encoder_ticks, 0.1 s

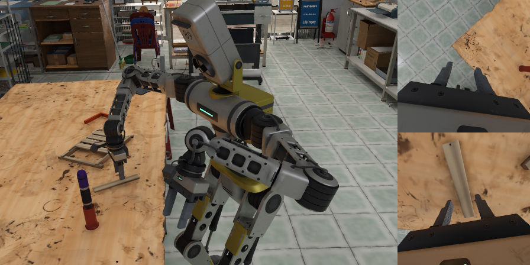R joints 88 76 -115 121 -105 67 -126, 330 -322 807, 0 0 -100, -10 -99 0, 52. L joints 89 71 -68 126 81 -95 57, 418 289 1048, 42 4 -91, 9 -100 0, 52. Torso joints 390. Base. Camera 759 916 1664, -49 -73 -47, -82 57 -2
3047,2911,742,3424,851,2814,617,52,3056,2859,1279,3480,2965,973,2696,52,390,0,0,2048

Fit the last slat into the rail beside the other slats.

3007,2896,727,3408,815,2771,628,52,3056,2860,1279,3480,2964,973,2696,52,390,0,0,2048
